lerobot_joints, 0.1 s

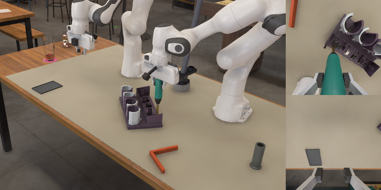R joints -27 -24 24 158 14 44 -15, 429 -391 229, 1 -1 -100, 0 100 -1, 40. L joints -83 39 111 153 -48 53 67, 392 155 210, 2 0 -100, 0 -100 0, 36. Camera 1479 1068 888, -65 -61 -46, -70 72 4
{"right_j1.pos": -27.2, "right_j2.pos": -23.8, "right_j3.pos": 24.1, "right_j4.pos": 158.2, "right_j5.pos": 13.5, "right_j6.pos": 44.5, "right_j7.pos": -14.6, "right_grip.pos": 50, "left_j1.pos": -82.6, "left_j2.pos": 38.9, "left_j3.pos": 111.1, "left_j4.pos": 153.3, "left_j5.pos": -48.3, "left_j6.pos": 53.4, "left_j7.pos": 66.8, "left_grip.pos": 45}

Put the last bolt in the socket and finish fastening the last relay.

{"right_j1.pos": -27.2, "right_j2.pos": -23.8, "right_j3.pos": 24.1, "right_j4.pos": 158.2, "right_j5.pos": 13.5, "right_j6.pos": 44.5, "right_j7.pos": -14.6, "right_grip.pos": 50, "left_j1.pos": -83.8, "left_j2.pos": 40.3, "left_j3.pos": 112.9, "left_j4.pos": 153.1, "left_j5.pos": -47.7, "left_j6.pos": 55.1, "left_j7.pos": 66.5, "left_grip.pos": 33}
